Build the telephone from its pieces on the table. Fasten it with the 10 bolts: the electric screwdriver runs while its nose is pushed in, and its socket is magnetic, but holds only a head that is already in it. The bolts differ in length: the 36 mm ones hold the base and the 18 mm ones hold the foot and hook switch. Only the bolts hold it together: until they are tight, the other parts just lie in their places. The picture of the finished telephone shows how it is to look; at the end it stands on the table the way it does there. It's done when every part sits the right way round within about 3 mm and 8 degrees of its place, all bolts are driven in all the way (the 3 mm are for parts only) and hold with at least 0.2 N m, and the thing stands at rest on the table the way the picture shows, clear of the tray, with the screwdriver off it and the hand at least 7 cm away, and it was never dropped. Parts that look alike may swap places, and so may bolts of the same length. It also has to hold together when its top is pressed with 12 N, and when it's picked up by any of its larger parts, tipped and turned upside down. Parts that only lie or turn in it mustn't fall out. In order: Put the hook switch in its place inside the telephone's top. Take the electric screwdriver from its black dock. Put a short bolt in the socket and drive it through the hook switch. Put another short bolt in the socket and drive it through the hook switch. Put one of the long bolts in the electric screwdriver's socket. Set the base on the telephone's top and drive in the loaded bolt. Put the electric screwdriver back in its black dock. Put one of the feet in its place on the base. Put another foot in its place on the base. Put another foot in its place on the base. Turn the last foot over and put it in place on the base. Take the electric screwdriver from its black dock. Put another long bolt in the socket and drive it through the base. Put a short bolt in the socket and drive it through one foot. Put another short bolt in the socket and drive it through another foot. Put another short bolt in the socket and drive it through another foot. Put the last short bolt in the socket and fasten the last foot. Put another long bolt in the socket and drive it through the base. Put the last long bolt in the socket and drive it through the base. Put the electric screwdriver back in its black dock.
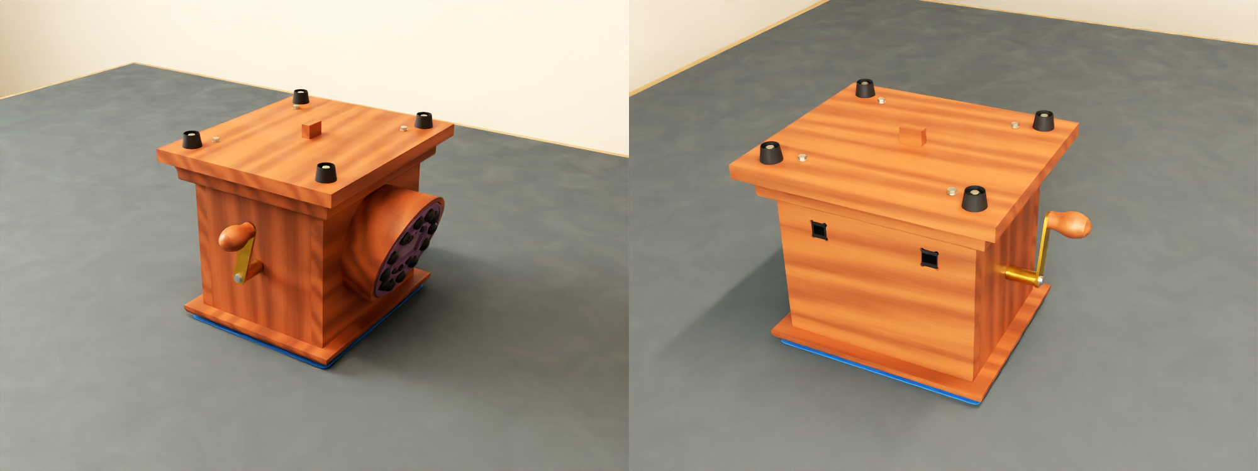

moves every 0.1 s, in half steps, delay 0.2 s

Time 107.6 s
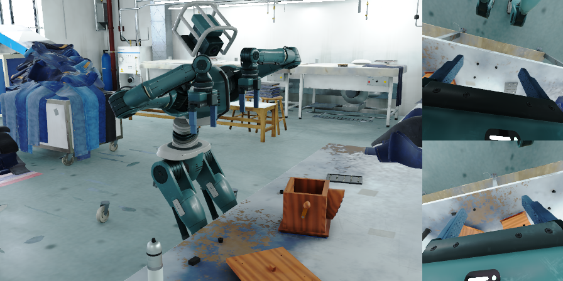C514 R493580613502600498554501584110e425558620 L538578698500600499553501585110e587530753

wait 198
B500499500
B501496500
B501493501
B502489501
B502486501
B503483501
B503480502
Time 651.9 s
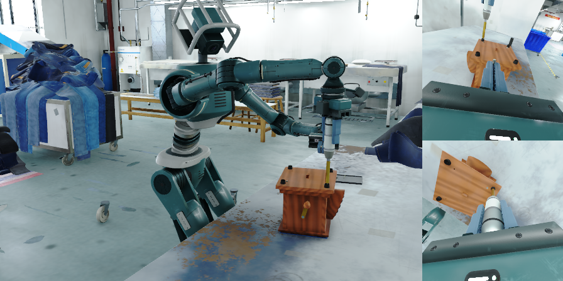C514 R586580564498600500543501410031e515532587 L595605631468509406405500532002e578605748

hold
hold
hold
hold
hold
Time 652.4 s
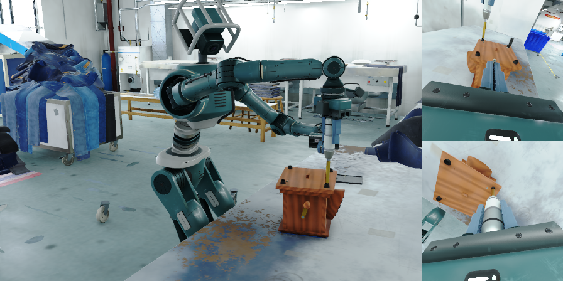C514 R586580564498600500543501410031e515532587 L595605631468509406405500532002e578605748

hold
hold
hold
hold
hold
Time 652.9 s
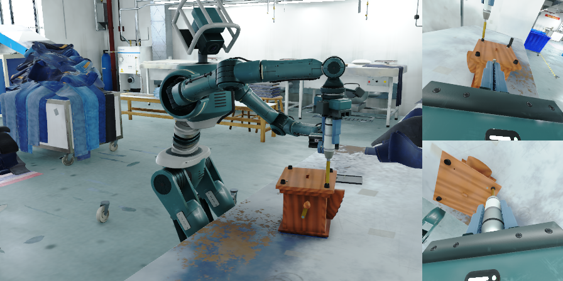C514 R586580564498600500543501410031e515532587 L595605631468509406405500532002e578605748

hold
hold
hold
hold
hold
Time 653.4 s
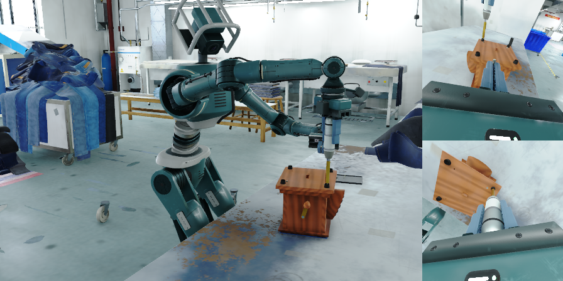C514 R586580564498600500543501410031e515532587 L595605631468509406405500532002e578605748

hold
hold
hold
hold
hold
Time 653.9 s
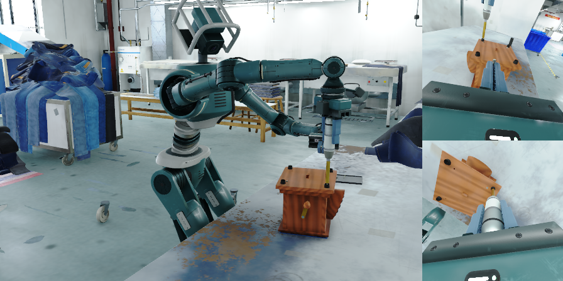C514 R586580564498600500543501410031e515532587 L595605631468509406405500532002e578605748

hold
hold
hold
hold
hold
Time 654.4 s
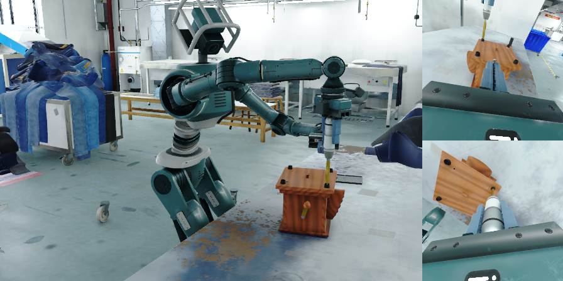C514 R586580564498600500543501410031e515532587 L595605631468509406405500532002e578605748

hold
hold
hold
hold
hold
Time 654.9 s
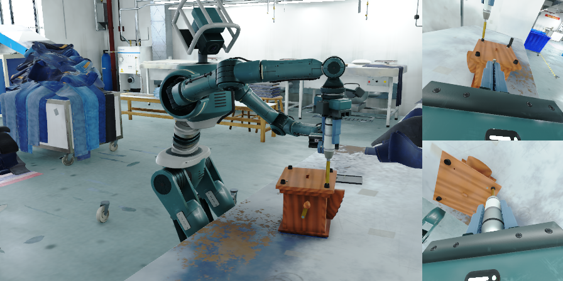C514 R586580564498600500543501410031e515532587 L595605631468509406405500532002e578605748

hold
hold
hold
hold
hold
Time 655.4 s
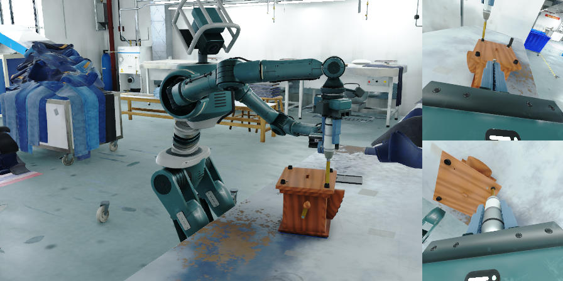C514 R586580564498600500543501410031e515532587 L595605631468509406405500532002e578605748

hold
hold
hold
hold
hold
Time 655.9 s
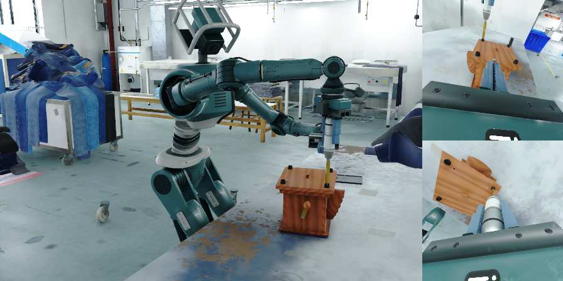C514 R586580564498600500543501410031e515532587 L595605631468509406405500532002e578605748

hold
hold
hold
hold
hold
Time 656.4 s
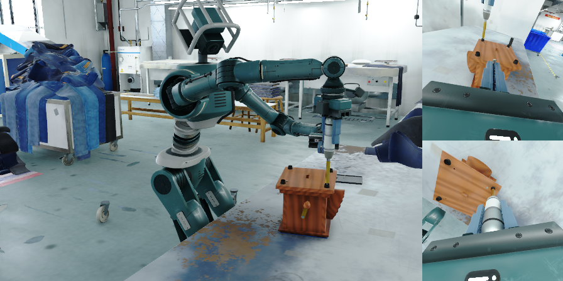C514 R586580564498600500543501410031e515532587 L595605631468509406405500532002e578605748

hold
hold
hold
hold
hold
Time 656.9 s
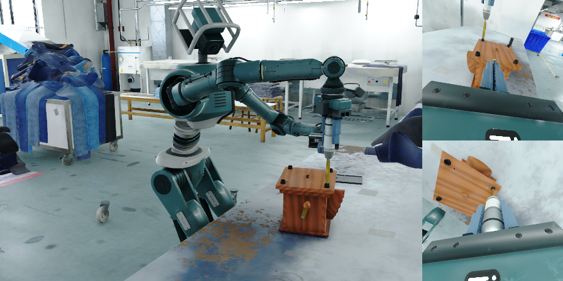C514 R586580564498600500543501410031e515532587 L595605631468509406405500532002e578605748

hold
hold
hold
hold
R501516496
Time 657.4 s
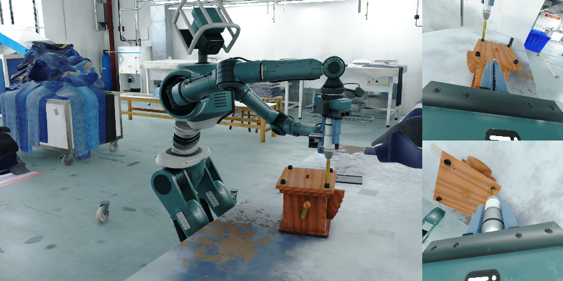C514 R586580564498600500543501410031e515532587 L595605631468509406405500532002e578605748

R501514496
R501510496
R499506494
R498502496
R499500497
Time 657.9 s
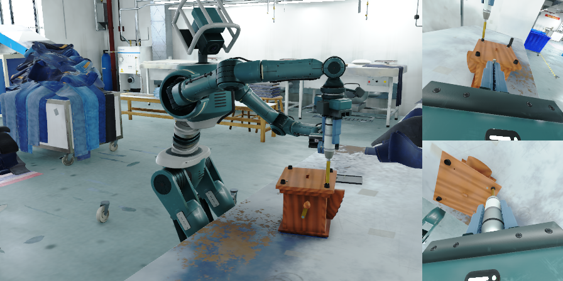C514 R586580564498600500543501410031e515532587 L595605631468509406405500532002e578605748

R501498498
R501498498
R500496500
hold
hold
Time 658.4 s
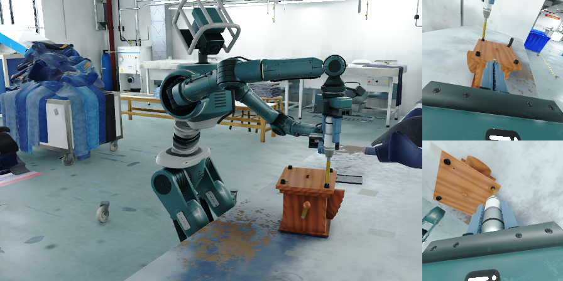C514 R586579564497600499543501410031e515532587 L595605631468509406405500532002e578605748

hold
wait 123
R502498501
hold
R503498502
hold
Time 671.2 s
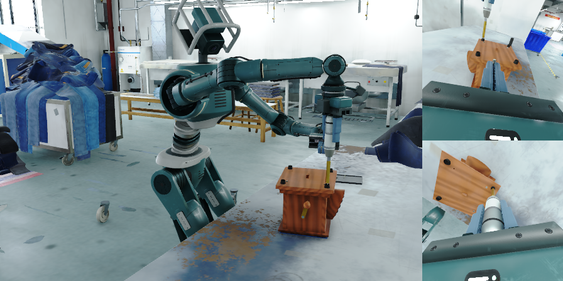C514 R586579564498600499543500410031e515531587 L595605631468509406405500532002e578605748

hold
hold
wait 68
R500500500
R500504500
R500506500
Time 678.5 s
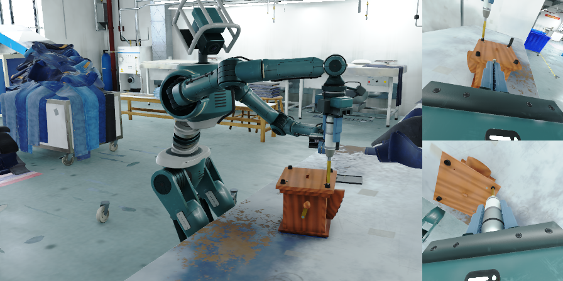C514 R586579564498600499543500410031e515531587 L595605631468509406405500532002e578605748

R500506500
R500510500
R500514500
R500516500
R500514500
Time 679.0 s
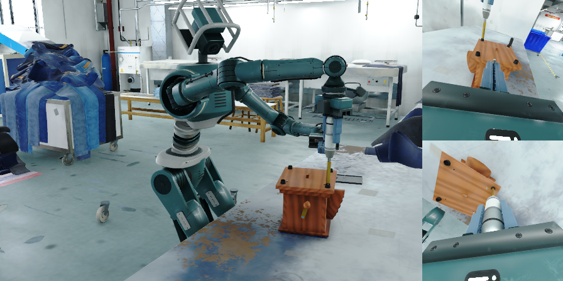C514 R586579564498600499543500410031e515532587 L595605631468509406405500532002e578605748

hold
hold
R502512501
hold
hold
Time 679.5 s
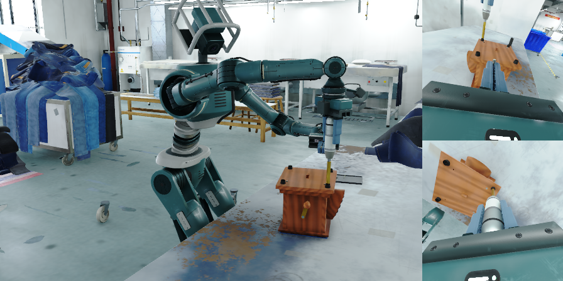C514 R586580564498600499543500410031e515532587 L595605631468509406405500532002e578605748

R500512500
hold
hold
R500512500
hold
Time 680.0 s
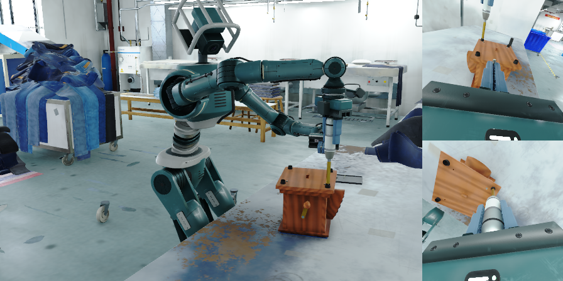C514 R586580564498600498543500410031e515532587 L595605631468509406405500532002e578605748

hold
R501512498
hold
hold
R500512500
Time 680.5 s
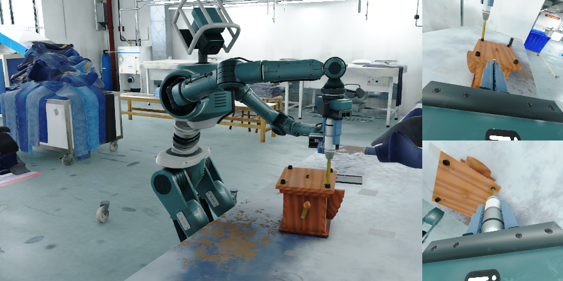C514 R586580564498600499543500410031e515532587 L595605631468509406405500532002e578605748

hold
hold
hold
hold
R500512500
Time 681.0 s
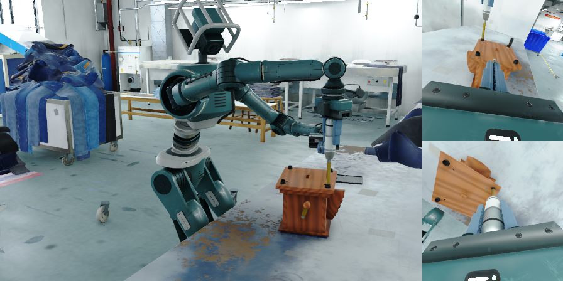C514 R586581564498600499543500410031e515532587 L595605631468509406405500532002e578605748

hold
hold
hold
hold
hold
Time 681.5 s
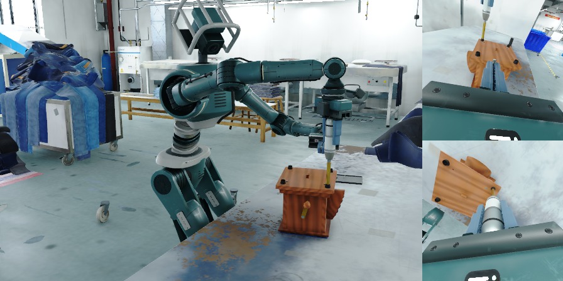C514 R586581564498600499543500410031e515532587 L595605631468509406405500532002e578605748

hold
hold
hold
hold
hold
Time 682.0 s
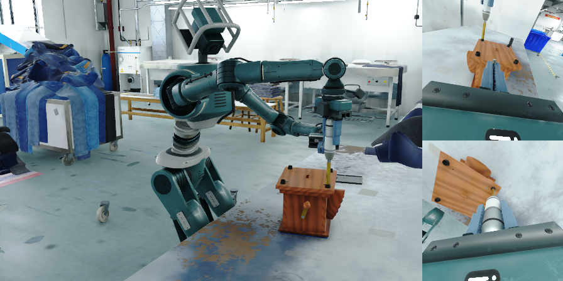C514 R586581564498600499543500410031e515532587 L595605631468509406405500532002e578605748

hold
hold
hold
hold
hold
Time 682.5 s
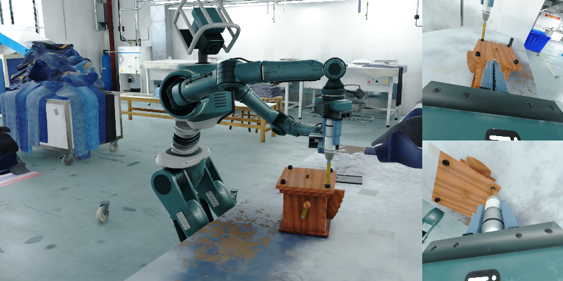C514 R586581564498600499543500410031e515532587 L595605631468509406405500532002e578605748

R500512500
hold
hold
hold
hold
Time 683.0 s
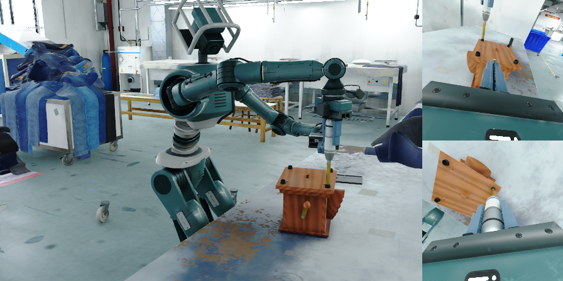C514 R586581564498600499543500410031e515532587 L595605631468509406405500532002e578605748

hold
hold
R500512500
hold
hold
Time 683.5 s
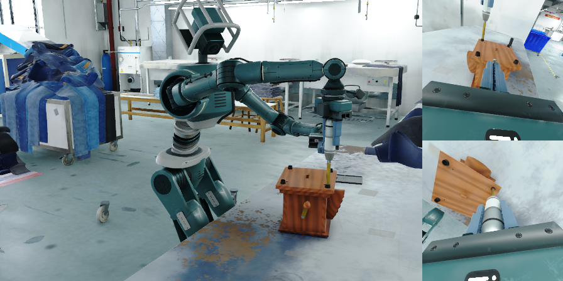C514 R586581564498600499543500410031e515532587 L595605631468509406405500532002e578605748

hold
hold
hold
hold
R502512501
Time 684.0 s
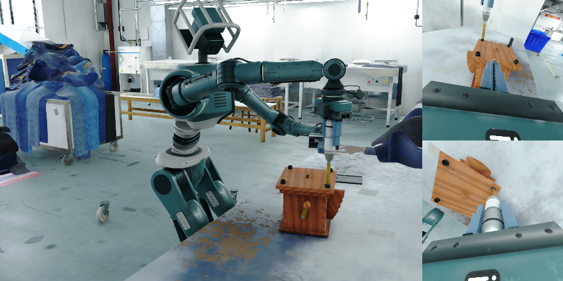C514 R586581564498600499543500410031e515533586 L595605631468509406405500532002e578605748

hold
hold
hold
hold
hold
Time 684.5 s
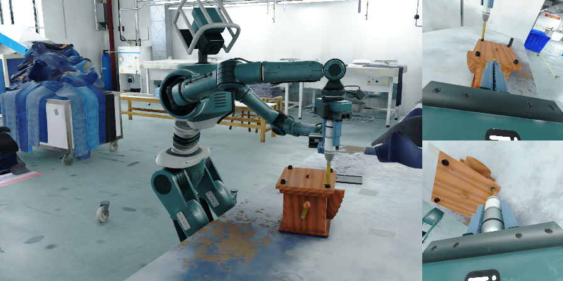C514 R586582564498600499543500410031e515533586 L595605631468509406405500532002e578605748

hold
hold
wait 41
R502508501
R502504501
R500496500
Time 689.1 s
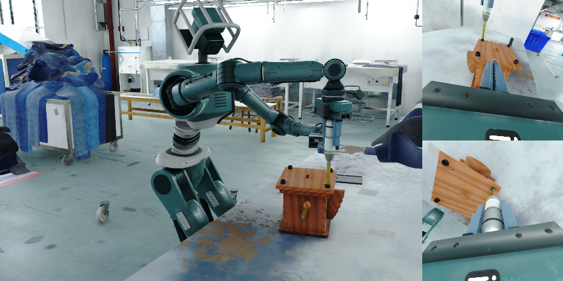C514 R586582564498600499543500410031e515533587 L595605631468509406405500532002e578605748

R499488502
R501472503
R502454508
R504446522
R508452539
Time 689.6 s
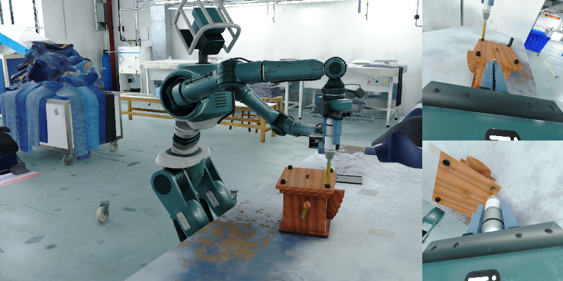C514 R587579564497600499543500410031e515532587 L595605631468510406405500532002e578605748

R509458559e499468516
R509468576
R513476593
R515484604501500498500
R516486607
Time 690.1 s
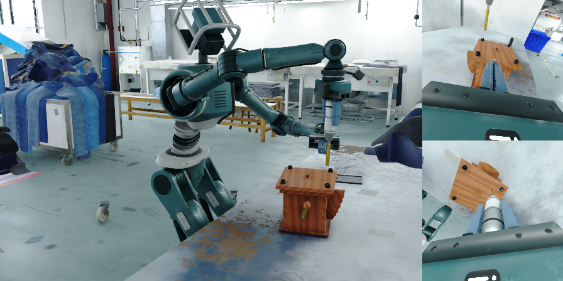C514 R588568576498600499543500410031e516525591 L595605631468509406405500532002e578605748

R516486607
R518486610
R518488606e522480536
R516490602
R513492595503500499500
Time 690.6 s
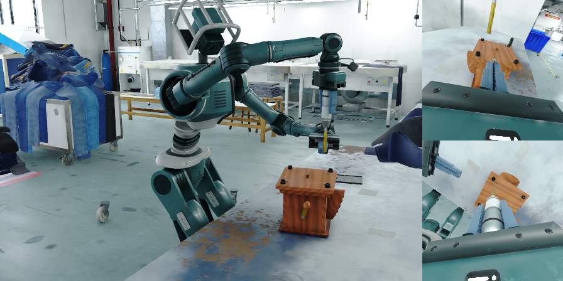C514 R593564604498600499543500410031e519520596 L595605631468509406405500532002e578605748

R511500582
R508506563
R506514542
R503514528
R500512514
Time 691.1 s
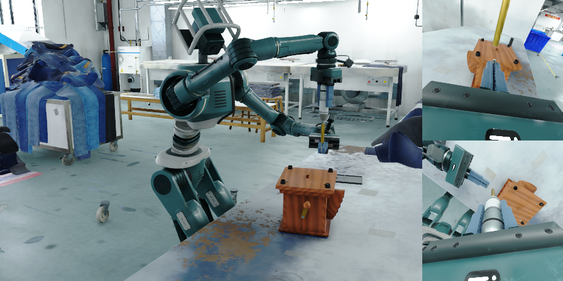C514 R596564627499600500543501410031e524517605 L595605631468509406405500532002e578605748

R500508507
hold
hold
hold
hold
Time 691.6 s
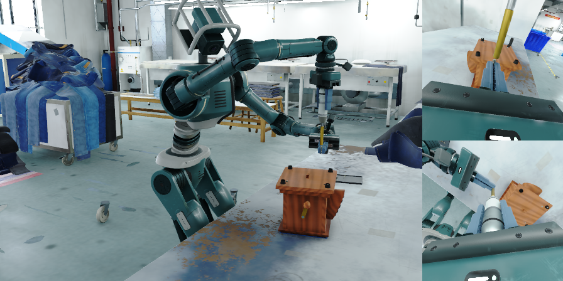C514 R597567631499600501543501410031e526518605 L595605631468509406405500532002e578605748

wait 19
R500502500
R499508497
R499512497
R499512497
R500512500
R500516500
